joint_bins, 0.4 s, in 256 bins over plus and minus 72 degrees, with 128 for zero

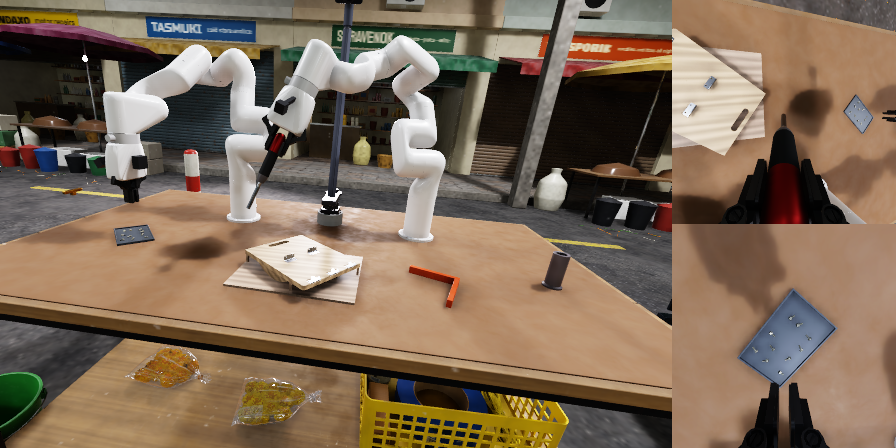R joints 17 -25 -56 147 -29 50 79, 335 -563 137, 0 -3 -100, -99 11 0, 9. L joints -20 -30 67 120 40 52 30, 332 -116 314, 22 -36 -91, -6 -93 36, 30. Camera 1171 142 391, -94 -9 -32, -12 99 7

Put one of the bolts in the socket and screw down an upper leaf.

110 134 145 126 132 128 91 27 128 128 128 128 128 128 128 44
